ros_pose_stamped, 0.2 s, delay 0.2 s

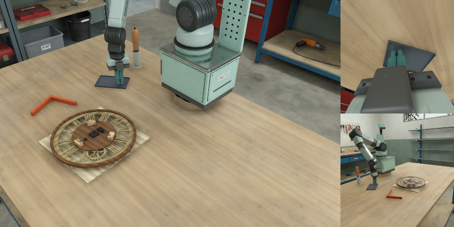R 174 -318 28, 0 0 -100, 91 -42 0, 6. Camera 889 698 791, -57 -54 -62, -70 71 2
pose: {position: {x: 0.1735, y: -0.3182, z: 0.0279}, orientation: {x: -0.841, y: -0.540, z: 0.000, w: 0.001}}
gripper: {position: 0.0061}

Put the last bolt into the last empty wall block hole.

pose: {position: {x: 0.1724, y: -0.3191, z: 0.0167}, orientation: {x: -0.865, y: -0.502, z: -0.001, w: 0.001}}
gripper: {position: 0.0034}
